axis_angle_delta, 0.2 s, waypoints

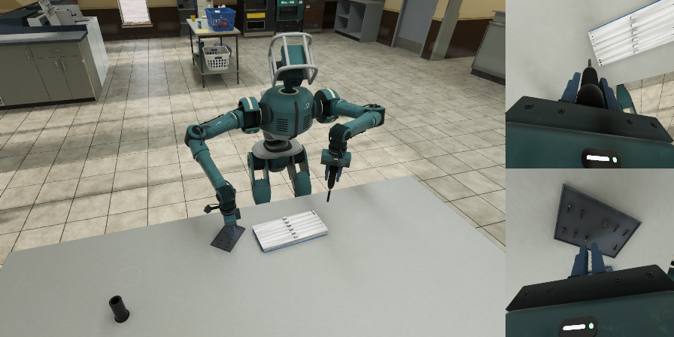R 479 -408 49, 1 8 -100, -100 10 0, 8. L 500 21 262, 0 0 -100, -50 -87 0, 35. Base. Camera 1366 -572 999, -79 23 -57, 28 96 0

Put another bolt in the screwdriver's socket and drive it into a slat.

right position: 0.1 -3.0 0.0; rotation: -0.15 0.07 -0.99 19.8; gripper: 0.9
left position: 0.0 0.0 0.3; rotation: 0.72 0.58 -0.38 0.1; gripper: 0.0
base: 0.0 0.0 0.0
